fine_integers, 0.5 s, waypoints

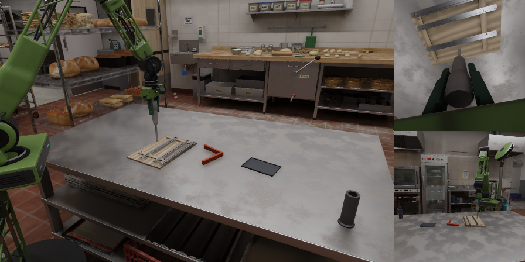R 690 111 192, 0 0 -100, -80 -60 0, 34. Base. Camera 444 -1136 601, 33 87 -38, 93 -36 -3
68994,11138,19244,-28092,14005,-63,3446,0,0,0

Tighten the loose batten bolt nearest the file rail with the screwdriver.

60462,7376,19627,-28031,14252,-14,986,-2,-1,0
